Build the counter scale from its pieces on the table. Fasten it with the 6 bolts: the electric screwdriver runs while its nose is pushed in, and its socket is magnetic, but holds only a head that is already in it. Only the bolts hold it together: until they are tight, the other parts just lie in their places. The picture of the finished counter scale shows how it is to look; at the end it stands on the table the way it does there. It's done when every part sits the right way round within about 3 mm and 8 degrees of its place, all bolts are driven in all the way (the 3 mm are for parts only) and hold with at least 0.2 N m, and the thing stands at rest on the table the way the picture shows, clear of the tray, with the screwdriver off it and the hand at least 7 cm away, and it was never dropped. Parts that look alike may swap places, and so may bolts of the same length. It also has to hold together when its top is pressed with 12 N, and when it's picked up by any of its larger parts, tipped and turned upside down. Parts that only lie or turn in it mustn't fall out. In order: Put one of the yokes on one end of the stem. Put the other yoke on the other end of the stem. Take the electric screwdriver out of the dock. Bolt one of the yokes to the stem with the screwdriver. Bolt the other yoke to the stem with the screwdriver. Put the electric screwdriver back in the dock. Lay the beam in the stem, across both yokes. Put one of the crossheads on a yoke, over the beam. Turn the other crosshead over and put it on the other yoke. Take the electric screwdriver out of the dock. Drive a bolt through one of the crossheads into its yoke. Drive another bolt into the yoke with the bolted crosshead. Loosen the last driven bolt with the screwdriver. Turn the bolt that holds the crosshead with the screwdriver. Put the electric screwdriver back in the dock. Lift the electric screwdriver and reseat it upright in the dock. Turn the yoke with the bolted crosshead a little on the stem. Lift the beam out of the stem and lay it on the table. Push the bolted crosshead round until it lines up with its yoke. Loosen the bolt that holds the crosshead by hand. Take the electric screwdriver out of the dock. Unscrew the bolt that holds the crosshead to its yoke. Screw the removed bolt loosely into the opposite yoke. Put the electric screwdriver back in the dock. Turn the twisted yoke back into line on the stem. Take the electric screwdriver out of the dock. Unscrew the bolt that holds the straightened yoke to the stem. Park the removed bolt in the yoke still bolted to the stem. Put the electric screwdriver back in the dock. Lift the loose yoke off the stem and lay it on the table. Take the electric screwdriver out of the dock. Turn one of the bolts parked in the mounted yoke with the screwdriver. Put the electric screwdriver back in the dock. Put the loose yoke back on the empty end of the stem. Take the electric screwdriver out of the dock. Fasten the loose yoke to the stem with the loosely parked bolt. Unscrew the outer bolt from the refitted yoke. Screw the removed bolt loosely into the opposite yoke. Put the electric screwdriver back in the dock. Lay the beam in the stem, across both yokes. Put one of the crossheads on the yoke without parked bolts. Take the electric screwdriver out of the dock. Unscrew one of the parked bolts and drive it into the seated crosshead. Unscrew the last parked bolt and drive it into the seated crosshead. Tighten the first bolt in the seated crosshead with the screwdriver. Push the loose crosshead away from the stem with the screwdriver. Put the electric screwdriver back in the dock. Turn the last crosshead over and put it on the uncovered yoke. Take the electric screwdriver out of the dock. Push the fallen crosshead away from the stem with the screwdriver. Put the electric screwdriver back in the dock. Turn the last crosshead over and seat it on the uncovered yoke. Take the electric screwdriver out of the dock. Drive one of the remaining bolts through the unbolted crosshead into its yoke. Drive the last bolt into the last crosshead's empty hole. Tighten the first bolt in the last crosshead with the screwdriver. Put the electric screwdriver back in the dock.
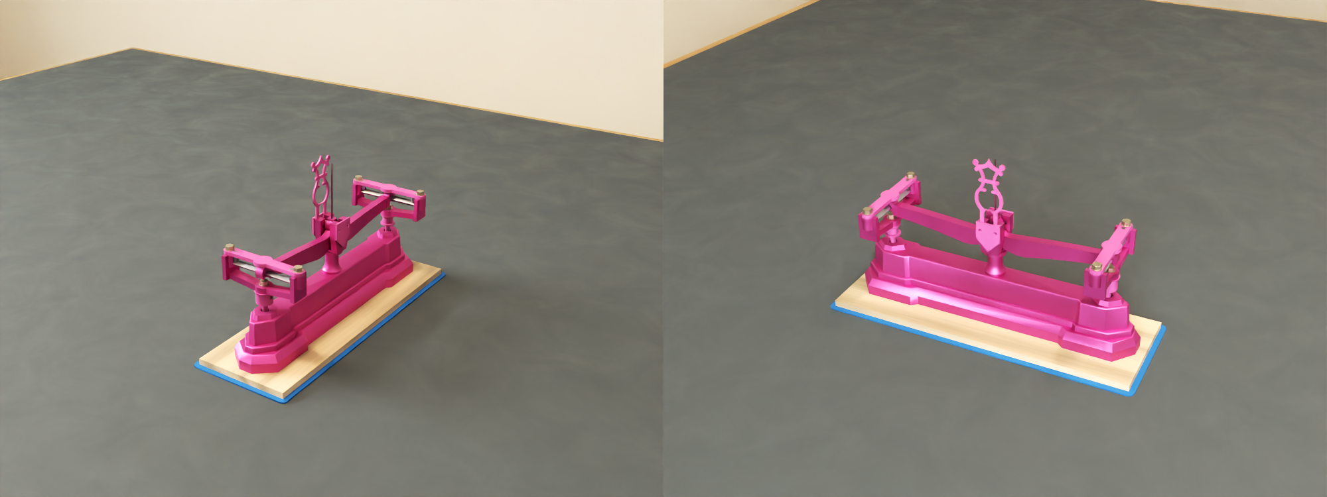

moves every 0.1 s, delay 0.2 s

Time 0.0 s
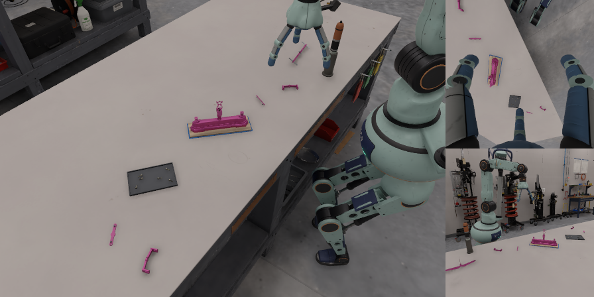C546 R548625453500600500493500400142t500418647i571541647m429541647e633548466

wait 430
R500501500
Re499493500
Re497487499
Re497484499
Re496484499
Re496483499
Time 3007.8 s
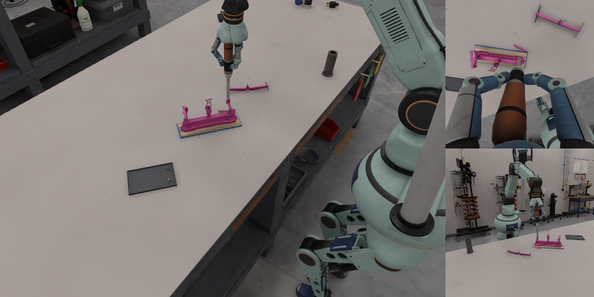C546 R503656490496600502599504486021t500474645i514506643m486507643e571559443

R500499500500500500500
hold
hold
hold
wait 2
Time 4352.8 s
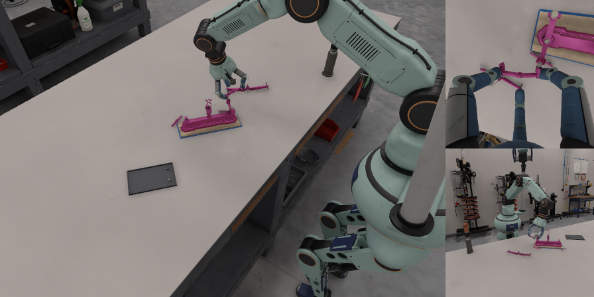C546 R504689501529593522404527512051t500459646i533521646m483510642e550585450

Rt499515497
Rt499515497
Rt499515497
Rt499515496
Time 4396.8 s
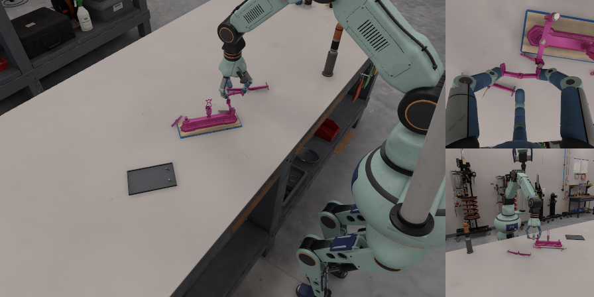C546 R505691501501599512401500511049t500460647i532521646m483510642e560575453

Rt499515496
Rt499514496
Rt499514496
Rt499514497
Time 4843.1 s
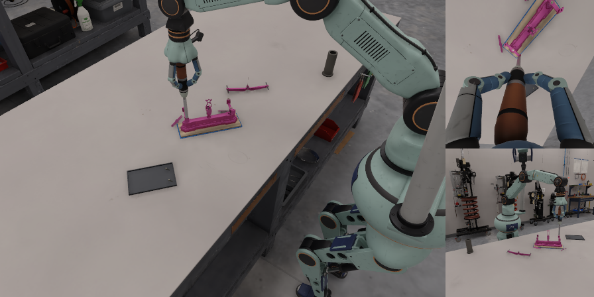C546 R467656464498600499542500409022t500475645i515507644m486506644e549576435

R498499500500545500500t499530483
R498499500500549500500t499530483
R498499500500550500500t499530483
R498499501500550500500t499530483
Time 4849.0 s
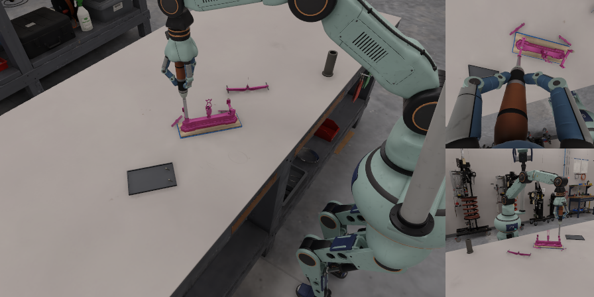C546 R467657465500600497600500504022t500475645i515507644m486506644e548578437

R500501501500459500500t499530483
R499501501500457500500t499530483
R499501501500456500500t499530483
R499501501500457500500t499530483
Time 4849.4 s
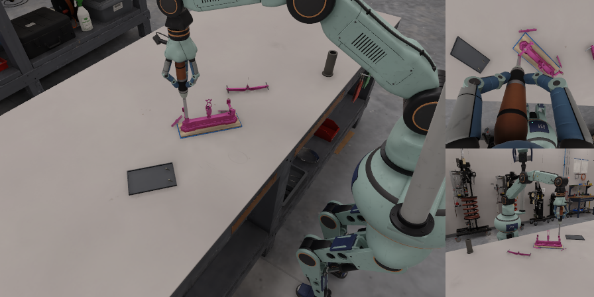C546 R467657465501600498580501559022t500475645i515507644m486506644e547580437

R499501501500457500500t499530483
R499501500500456500500t499530483
R498501500500456500500t499530483
R498501500500457500500t499530483
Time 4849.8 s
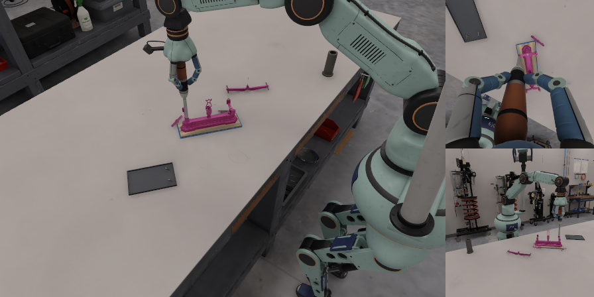C546 R467657466502600499526501596022t500475645i515507644m486506644e547580437

R499500500500457500500t499530483
R499500500501457500500t499530483
R499500499501456500500t499530483
R499500499500456499500t499530483
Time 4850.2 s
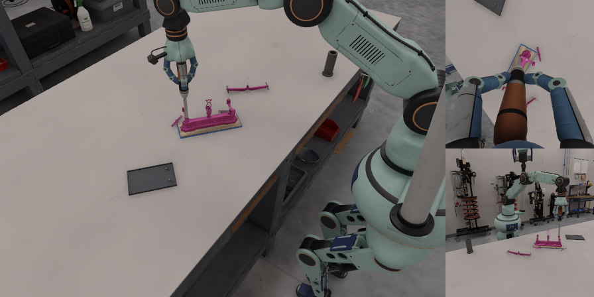C546 R466657466502600501461500592022t500475645i515507644m486506644e546581436

R499500499500457499500t499530483
R499500498500456500500t499530483i479483484
R500500498500456500500t499530483
R500500499500456500500t499530483
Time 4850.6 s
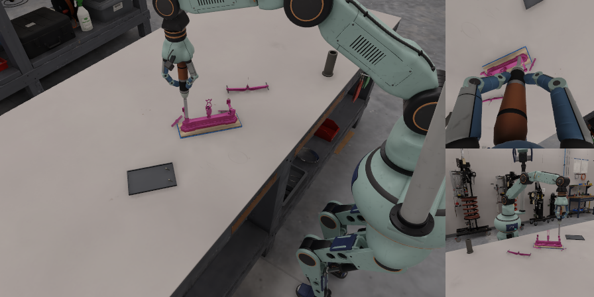C546 R466657465501600502413500548022t500475645i515507644m486506644e546580436

R499500499500457500500t499530483
R499501498500457499500t499530483
R500501498500457499500t499530483
R501501498500456500500t499530483
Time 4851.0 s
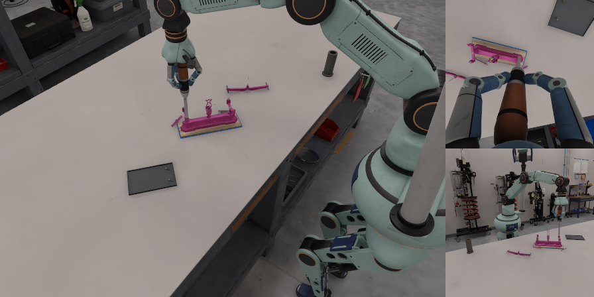C546 R465657465500600502401500484022t500475645i515507644m486506644e547579435

R501500499500456500500t499530483
R501500499500457500500t499530483
R501501499500456500500t499530483
R502501499500456500500t499530483
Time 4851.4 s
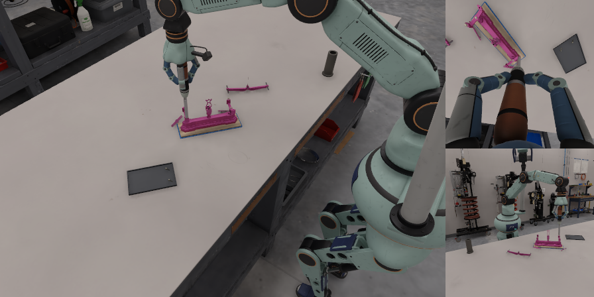C546 R466657464498600502432500426022t500475645i515507644m486506644e548578435

R501501499500457500500t499530483
R501501500500457500500t499530483
R502501500500457500500t499530483
R502501500500458500500t499530483
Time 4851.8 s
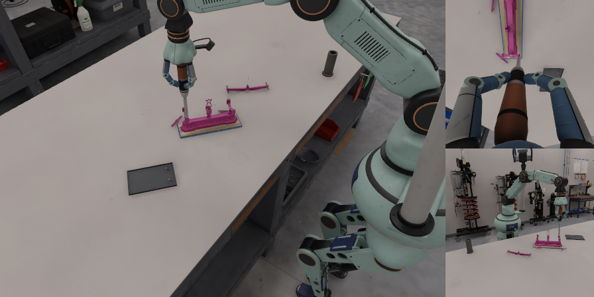C546 R466657464497600501493500400022t500475645i515507644m486506644e549577435

R502501500500466499500t499530483m524479479
R501501500500475499500t499530483
R500501499500487500500t499530483
Rt499530483
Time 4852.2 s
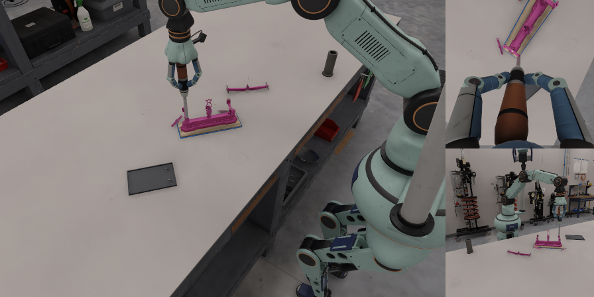C546 R467657464498600499543500410022t500475645i515507644m486506644e549576435

Rt499530483
R500501500t499530483
Rt499530483i480482484
Rt499530483
Rt499530483
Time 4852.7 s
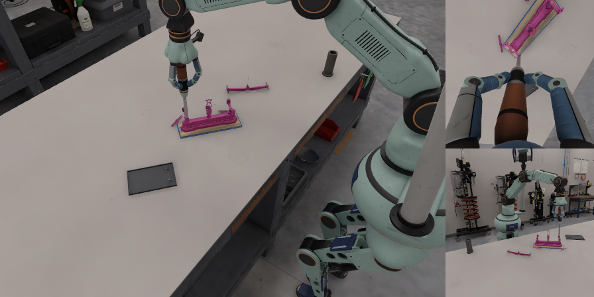C546 R467657464497600500546501411022t500475645i515507644m486506644e549576435

Rt499530483
Rt499530483
Rt499530483
Rt499530483
Rt499530483
Rt499530483
Rt499530483
Rt499530483
Rt499530483
Rt499530483
Rt499530483
Rt499530483
Rt499530483
Rt499530483
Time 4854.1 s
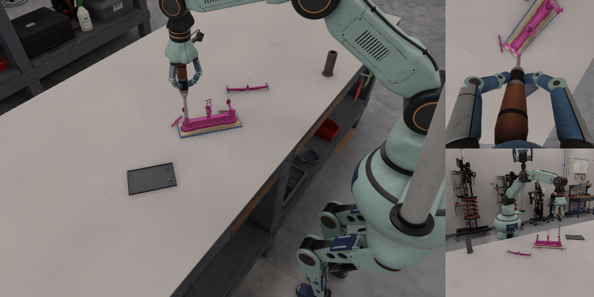C546 R467657464497600500546501411022t500475645i515507644m486506644e549576435

Rt499530483i479483484
Rt499530483
R500500500t499530483
R500499500t499530483
R500497500500502500500t499530483
R499495500500507500500t499530483
R499494499499518500500t499530483
R499496499499533500500t499530483
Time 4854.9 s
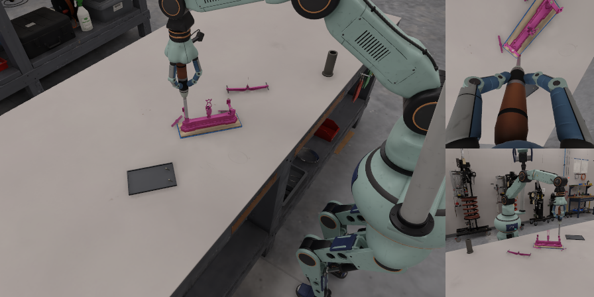C546 R467656464498600500542501409022t500475645i515507644m486506644e549576435

R499498500500543500500t499530483
R498499500500548500500t499530483
R498499500500550500500t499530483
R498499500500549500500t499530483
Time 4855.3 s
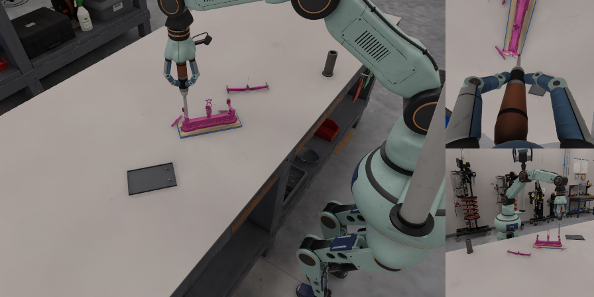C546 R466655463497600501483500402022t500475645i515507644m486506644e549576435

R498499501500549500500t499530483
R499499502500550500500t499530483
R499499502499550500500t499530483
R498499502499550500500t499530483
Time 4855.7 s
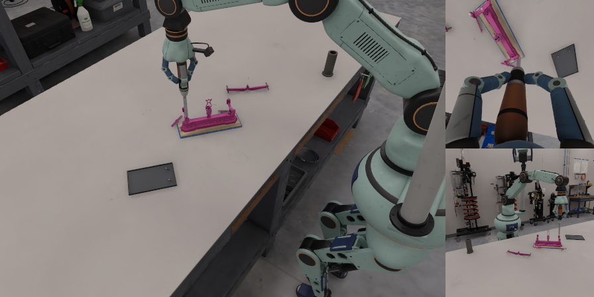C546 R466655464499600502420501440022t500475645i515507644m486506644e548578435

R499500502500549500500t499530483
R500499502500550500500t499530483
R500499501500550500500t499530483
R500499502500550500500t499530483
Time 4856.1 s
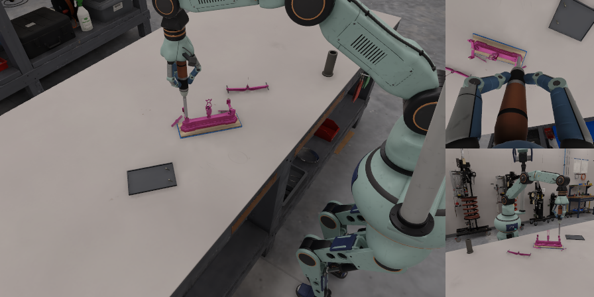C546 R465655465501600502401500512022t500475645i515507644m486506644e546580435

R501499502500549500500t499530483
R502499502500549500500t499530483
R502499501500550500500t499530483
R502500501500550500500t499530483
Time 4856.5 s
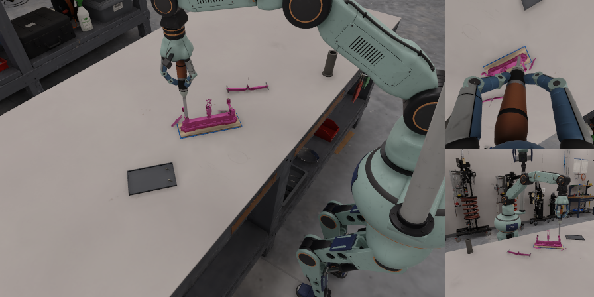C546 R465655466502600501437501577022t500475645i515507644m486506644e546581436

R502500501500550500500t499530483
R502499501500550501500t499530483
R502499500500549501500t499530483
R502499499500549500500t499530483
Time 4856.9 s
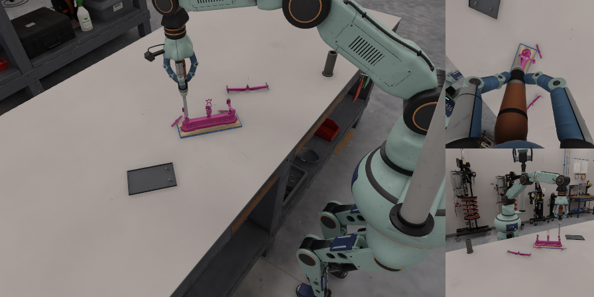C546 R466655466502600499508500600022t500475645i515507644m486506644e546581437

R502499499500550500500t499530483
R502499499500550500500t499530483
R502499499499550500500t499530483
R502499498499550500500t499530483
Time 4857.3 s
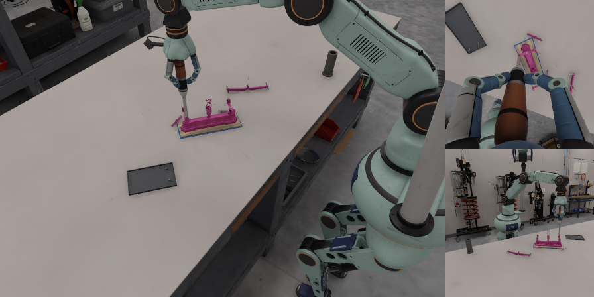C546 R467655466502600498574500567022t500475645i515507644m486506644e547580437

R501499498500546500500t499530483
R501498498500535500500t499530483
R501498499500523500500t499530483
R500499500500512500500t499530483
